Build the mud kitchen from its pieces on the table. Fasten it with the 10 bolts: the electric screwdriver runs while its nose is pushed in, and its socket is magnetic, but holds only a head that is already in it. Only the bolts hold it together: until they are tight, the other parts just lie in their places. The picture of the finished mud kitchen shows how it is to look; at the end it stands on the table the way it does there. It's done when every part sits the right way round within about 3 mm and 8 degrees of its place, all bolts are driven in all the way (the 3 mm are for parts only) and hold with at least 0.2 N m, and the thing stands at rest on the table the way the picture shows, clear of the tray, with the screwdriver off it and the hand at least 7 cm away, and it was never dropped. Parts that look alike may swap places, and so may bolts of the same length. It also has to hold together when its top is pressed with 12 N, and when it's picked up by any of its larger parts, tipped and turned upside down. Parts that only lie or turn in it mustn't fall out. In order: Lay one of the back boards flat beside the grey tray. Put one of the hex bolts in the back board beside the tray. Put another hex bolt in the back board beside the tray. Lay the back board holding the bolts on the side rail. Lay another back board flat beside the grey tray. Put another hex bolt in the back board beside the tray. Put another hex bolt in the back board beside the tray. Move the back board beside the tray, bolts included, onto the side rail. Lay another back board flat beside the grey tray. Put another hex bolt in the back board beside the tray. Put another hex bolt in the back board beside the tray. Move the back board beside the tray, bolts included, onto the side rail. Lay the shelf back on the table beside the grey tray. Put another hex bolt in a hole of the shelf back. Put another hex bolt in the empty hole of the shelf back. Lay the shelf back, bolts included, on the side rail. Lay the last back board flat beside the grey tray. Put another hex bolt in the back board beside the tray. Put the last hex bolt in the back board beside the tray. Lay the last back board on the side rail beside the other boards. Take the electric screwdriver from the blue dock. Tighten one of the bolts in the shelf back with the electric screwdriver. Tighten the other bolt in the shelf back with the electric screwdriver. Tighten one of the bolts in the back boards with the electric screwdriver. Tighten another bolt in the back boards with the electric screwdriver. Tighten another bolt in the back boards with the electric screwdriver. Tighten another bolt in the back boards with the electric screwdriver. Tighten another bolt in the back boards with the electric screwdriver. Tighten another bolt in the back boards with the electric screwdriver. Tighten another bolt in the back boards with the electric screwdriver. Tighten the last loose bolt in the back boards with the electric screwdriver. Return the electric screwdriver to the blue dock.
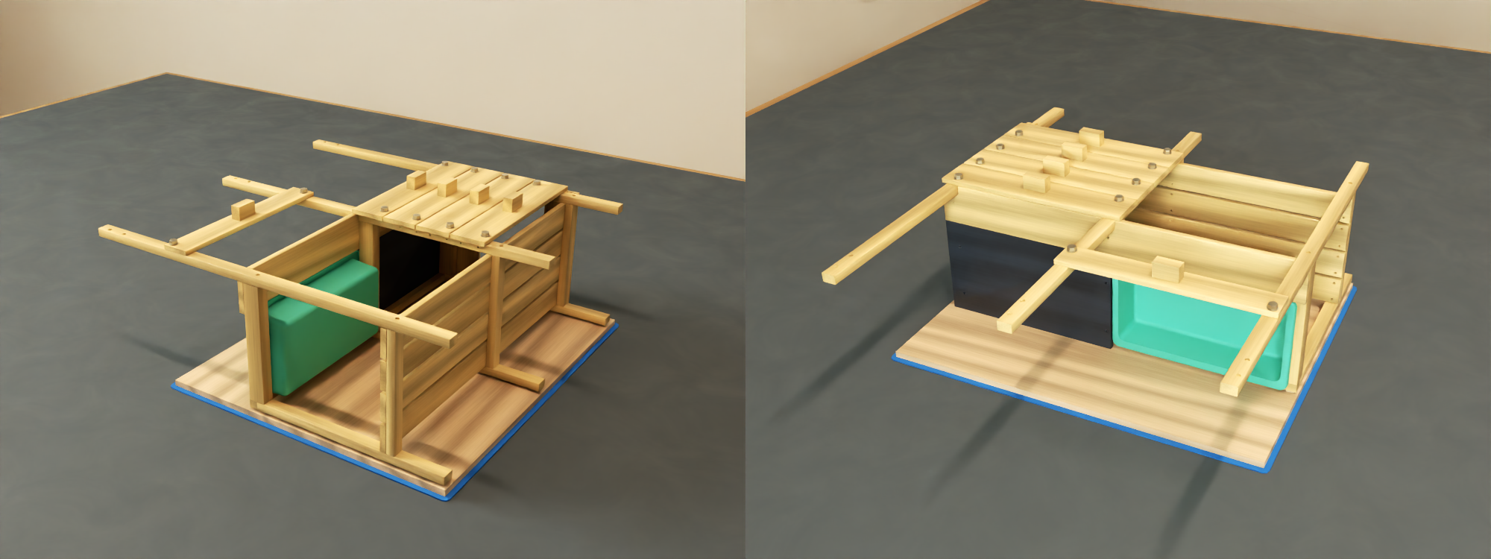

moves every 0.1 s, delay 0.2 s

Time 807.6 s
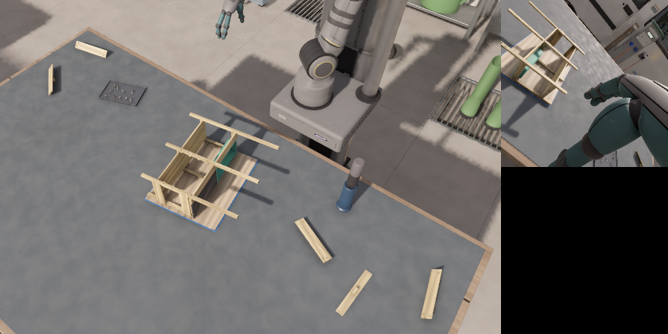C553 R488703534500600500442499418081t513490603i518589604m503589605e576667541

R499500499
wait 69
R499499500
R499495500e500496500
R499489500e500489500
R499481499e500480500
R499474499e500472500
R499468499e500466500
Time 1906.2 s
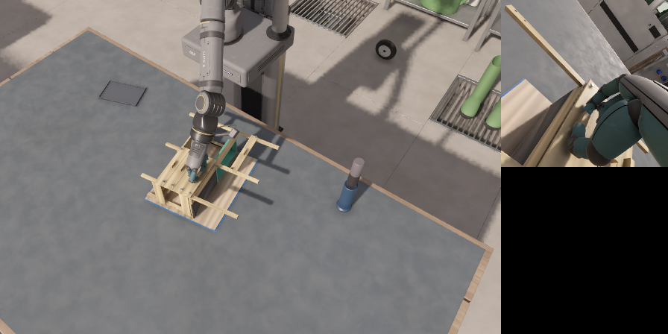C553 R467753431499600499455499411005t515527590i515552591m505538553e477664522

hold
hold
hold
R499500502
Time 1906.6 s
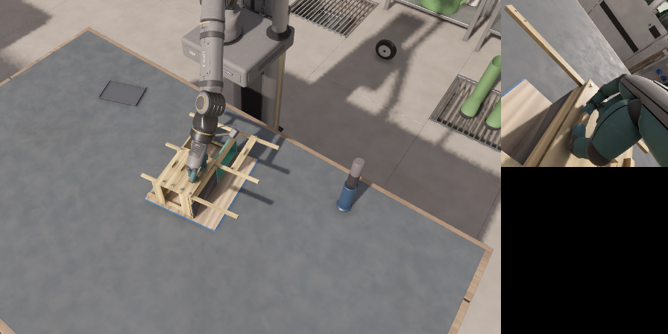C553 R467753431499600499455499411005t515527590i515552591m505538553e477664522

hold
R500500502
R500501502501501499500
hold
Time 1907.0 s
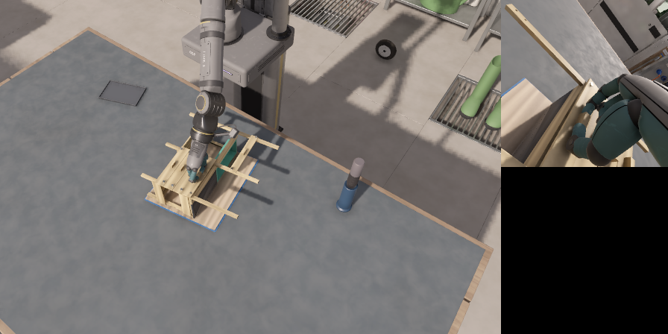C553 R467753431499600499455498411005t515528590i515552591m505538553e477664522

R499502501i500495498
R498502501500500500500
R498502500
hold
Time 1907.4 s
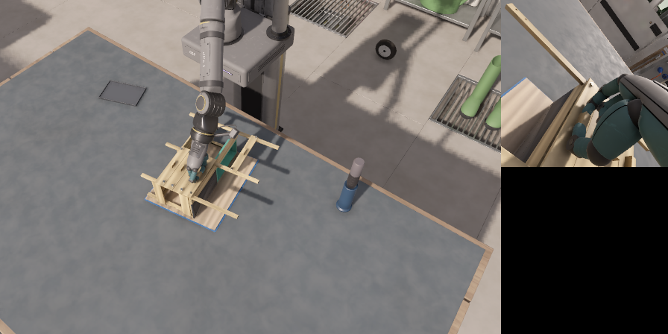C553 R467753432500600500454500411005t515528590i515553591m505538553e477664522

R499501499
R499500499
hold
R498499500
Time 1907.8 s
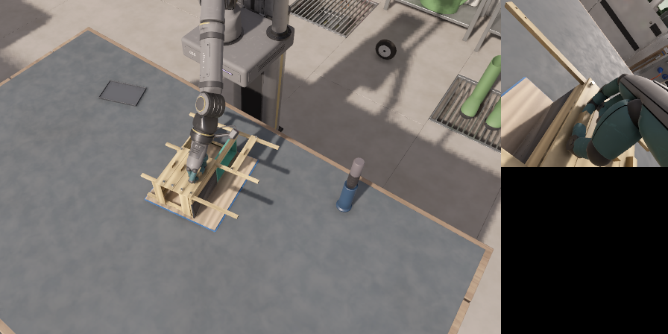C553 R467753431500600499455499411005t515528590i515553591m505538553e477665522

hold
R499499499
hold
R499499500
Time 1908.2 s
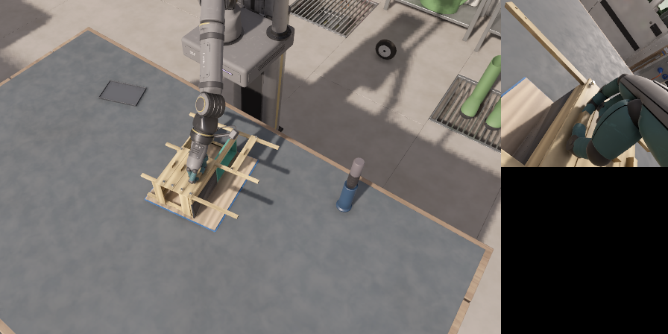C553 R467753431500600500455499411005t515527590i515552592m505538553e477665522

hold
hold
hold
hold
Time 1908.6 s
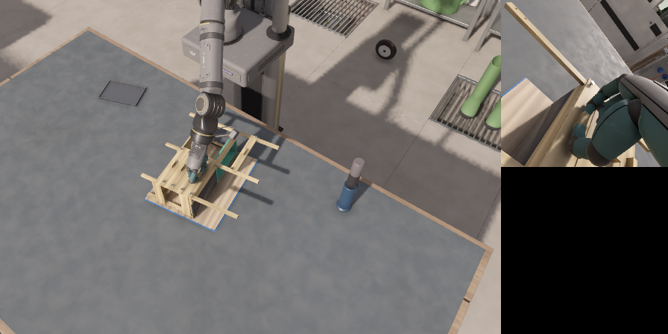C553 R467753431500600500455499411005t515527590i515552592m505538553e477665522

hold
hold
hold
hold
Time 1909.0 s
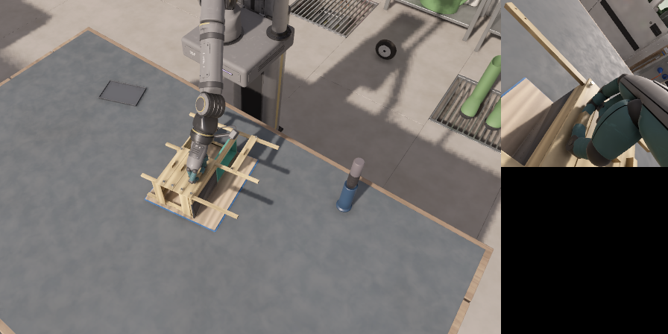C553 R467753431500600499455499411005t515527590i515552592m505538553e477665522

hold
hold
hold
hold
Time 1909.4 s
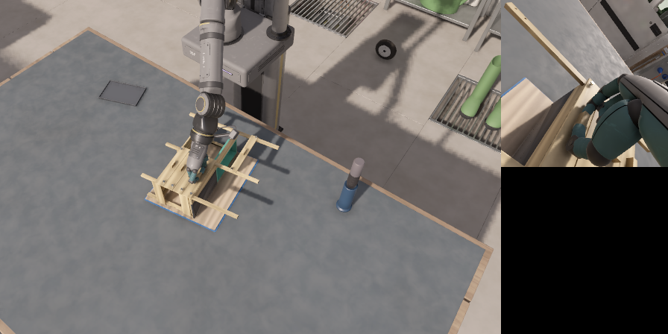C553 R467753431500600499455499411005t515527590i515552592m505538553e477665522

Rt500503499i500497499
Rt500501500i500499500
Rt500499500i500501500
Rt500498500i500502500
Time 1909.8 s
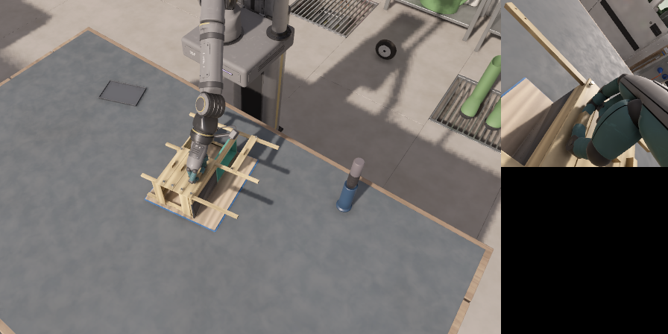C553 R467753431500600499455499411005t515527590i515552592m505538553e477665522

Rt500497500i500503500
Ri500503500
Rm500499503
Rt500499500m500499506
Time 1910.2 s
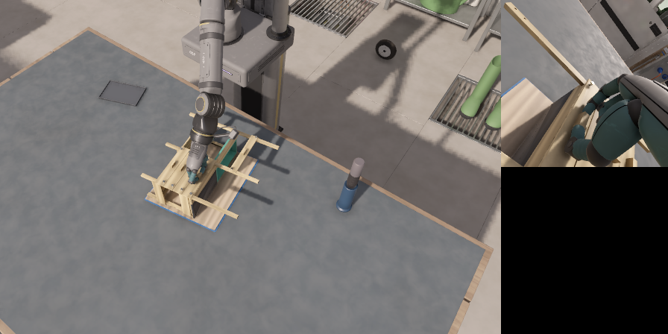C553 R467753431500600499455499411008t515525590i515554592m505538553e477665522

Rt499497500i499503500m500499506
R500499501m500500505
Rt499496500i499504500m500500503
R500498501m500500502
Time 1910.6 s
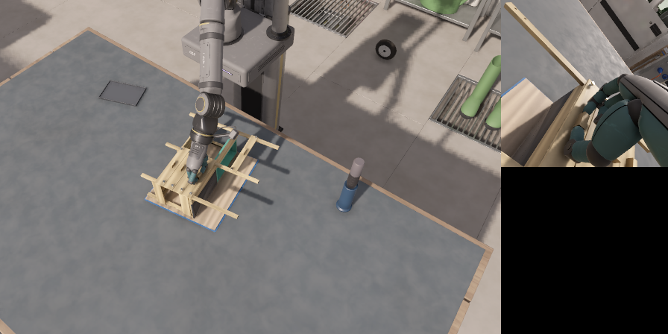C553 R467753431500600499455499411010t515523590i515556592m505536558e477665522

R499497501m500500502
R499495501t500499500
R499493501
R500489500
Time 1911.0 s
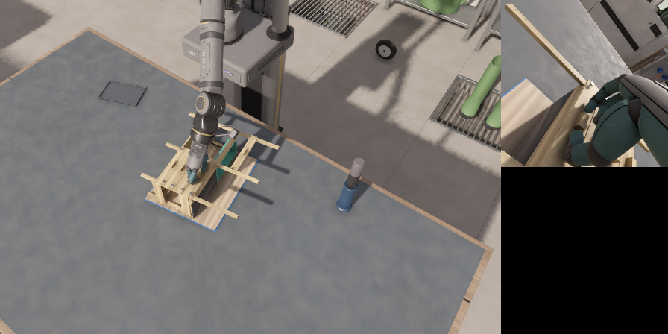C553 R467753431500600499455499411016t514520590i514560592m505536562e477665522

R501484501
R501478505
R502473512
R503468519
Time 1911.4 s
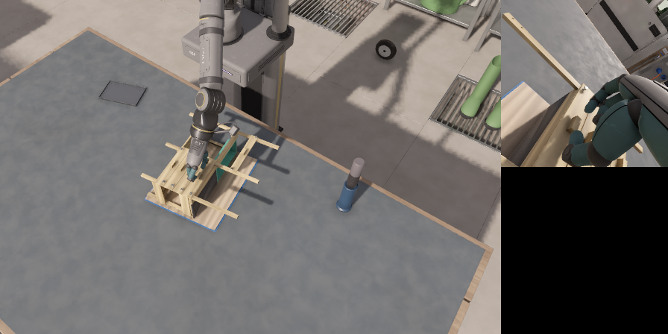C553 R467748431500600499454499411016t514519590i514560592m505536562e476663523

R504469521
R504475517
R503484511
hold
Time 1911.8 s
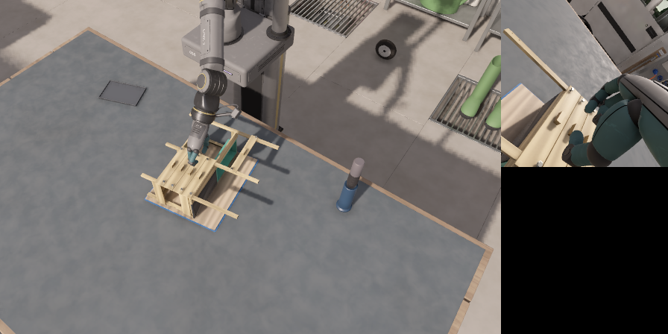C553 R469738438500600499455499411016t514519590i514560592m505536562e476655530

R500497502
hold
hold
hold
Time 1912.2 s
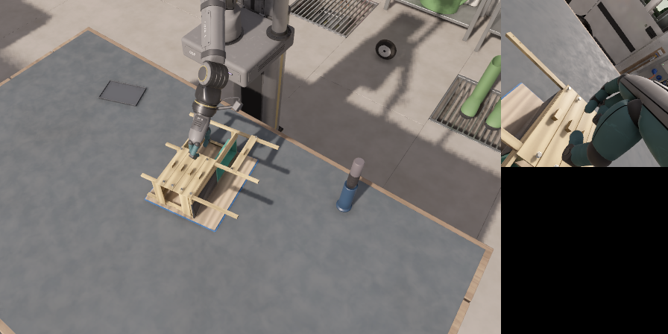C553 R469735439500600499455499411016t514519590i514560592m505536562e477652533

hold
hold
hold
hold
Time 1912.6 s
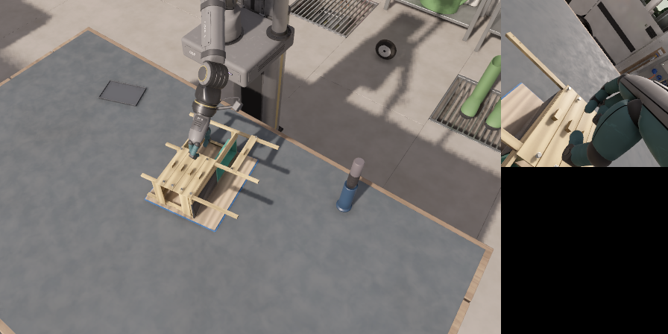C553 R469735439500600499455499411016t514519590i514560592m505536562e476652533

hold
hold
hold
hold
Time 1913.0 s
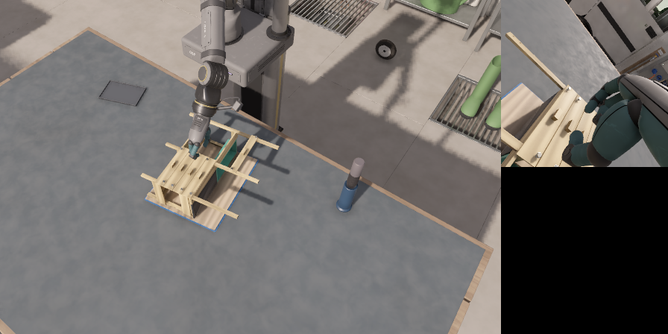C553 R469735439500600499455499411016t514519590i514560592m505536562e476652533

hold
hold
hold
hold
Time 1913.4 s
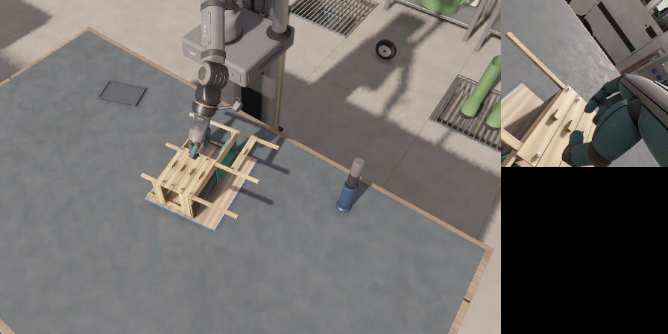C553 R469735439500600499455499411016t514519590i514560592m505536562e476652533

hold
hold
hold
hold
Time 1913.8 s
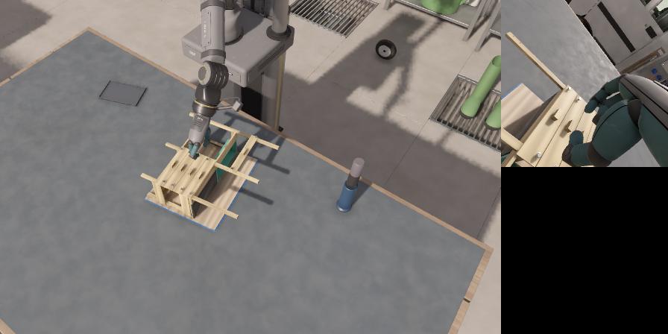C553 R469735439500600499455499411016t514519590i514560592m505536562e476652533

hold
hold
hold
hold
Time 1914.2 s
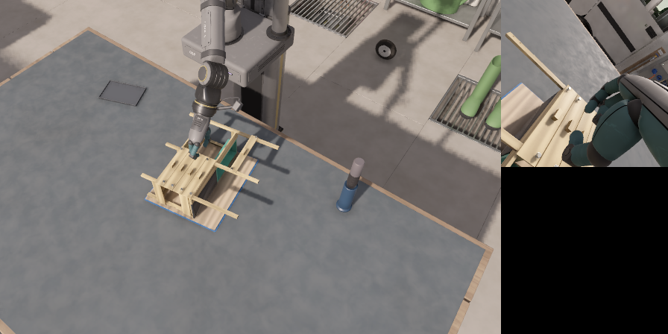C553 R469735439500600499455499411016t514519590i514560592m505536562e476652533

hold
hold
hold
hold
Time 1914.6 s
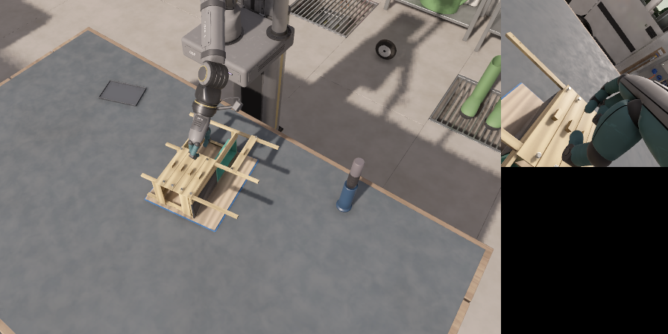C553 R469735439500600499455499411016t514519590i514560592m505536562e476652533

hold
hold
hold
hold
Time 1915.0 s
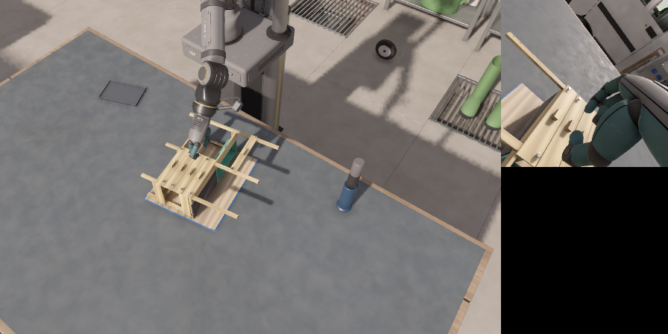C553 R469735439500600499455499411016t514519590i514560592m505536562e476652533

hold
hold
hold
hold
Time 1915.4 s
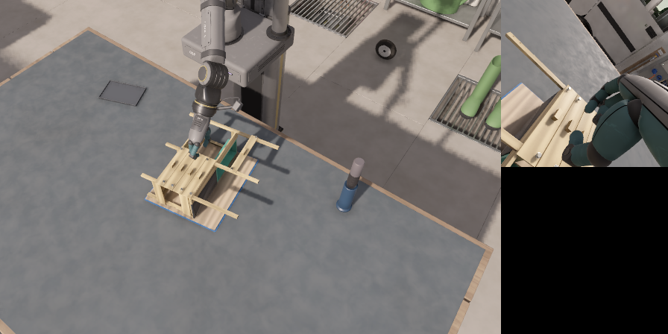C553 R469735439500600499455499411016t514519590i514560592m505536562e476652533

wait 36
B501501500
B505509500
B512522500
R501501498 B519535500
B524544500
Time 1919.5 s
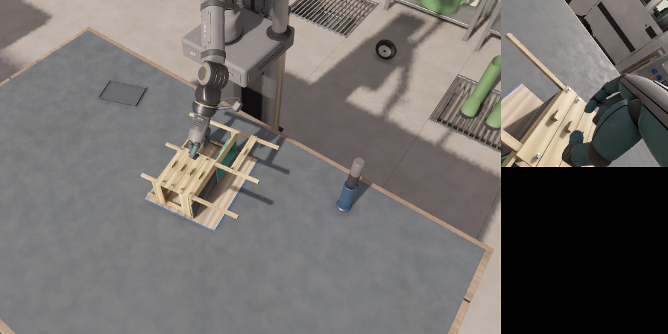C553 R470734439500600499455499411016t514519590i514560592m505536562e477652532

B527548501
B526548501
B523542500
B517532500
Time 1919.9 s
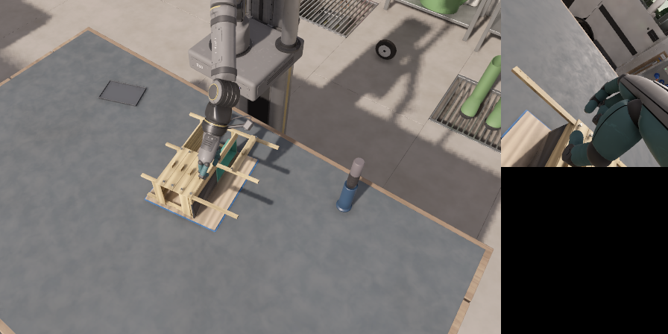C553 R477735423500600499455499411016t514519590i514560592m505536562e485652514

B510518500
hold
hold
hold
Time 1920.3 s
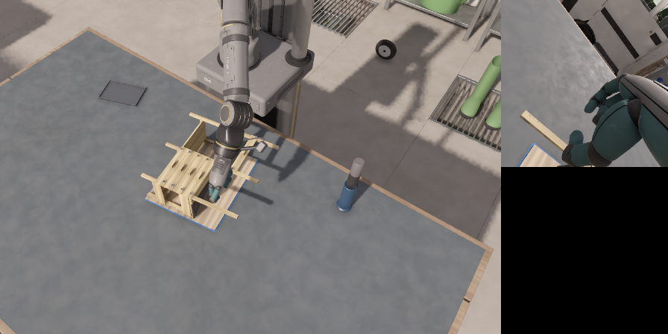C553 R485735406500600500455500411016t514519590i514560592m505536562e492651500

hold
hold
hold
hold
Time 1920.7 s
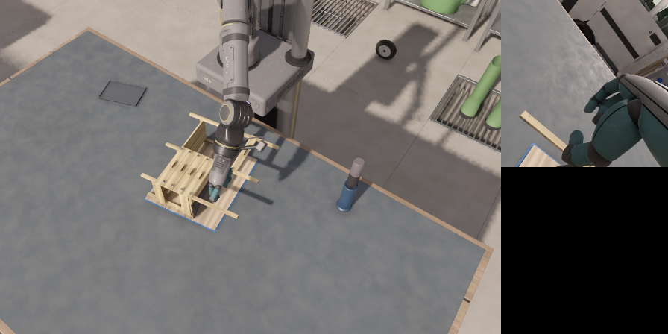C553 R485735406500600499455499411016t514519590i514560592m505536562e492652500

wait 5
Rt500499501i500501502m500500501
Rt501494508i500508509m500501512
Rt501483513i501519513m499511529
Rt500475512i503524510m498536539
Rt500477505i504519503m499546529
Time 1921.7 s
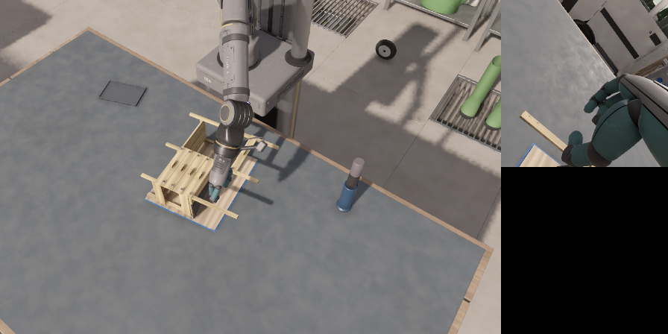C553 R485735406500600499455499411019t514518593i514562595m505536565e492652500

Rt498487500m500540514
Rt498493499i502503499m500524502
Rm500511500
hold
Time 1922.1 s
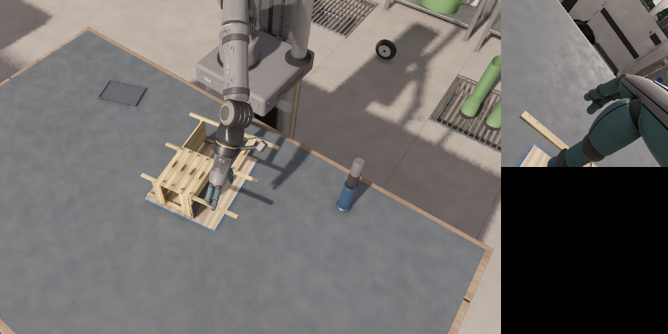C553 R485735406500600499455499411074t514494604i517587605m503573605e492652500

hold
hold
R500499500t500504501i500499500m500498500
R507498500501498501500t500506502m500499500
R517498499501496503500t500511503i500497501m500498500
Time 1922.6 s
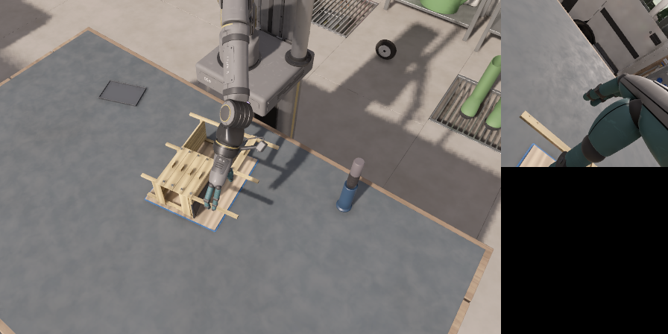C553 R485735406500600499455499411081t512489603i518587605m504589605e492652500

R531497498502493506500t500514503i500496501m500497501
R543495497503490509500t501515502i500495501m500496501
R550492498504488510500t501518501i500491502m500494501
R552489500504487511500t501514500
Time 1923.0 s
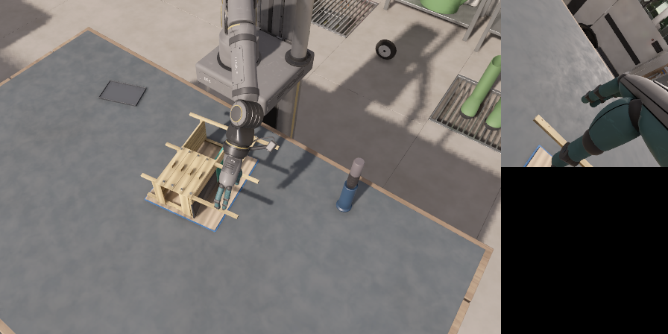C553 R491734406496600501459499409073t512499606i518582606m504587606e495652499

R553488504503487511500t500506500i500496501
R553489506502488511500t500498499i500501499m500500499
R554489507502488511500t500492499i500504499m500501499
R554489507502487511500t500490499i500505498m500502499
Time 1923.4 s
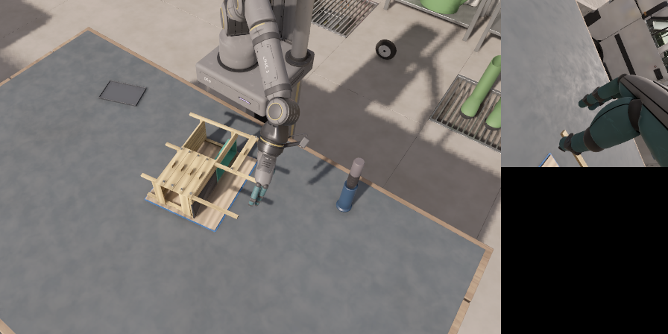C553 R509731406482598503474499403049t513516607i518574608m504582607e503653499

R553488507501487511500t499483498i500510497
R552488509501487511500m500500499
R552489511500487512500
R552490514500487512500t500497499i500507498m500499500
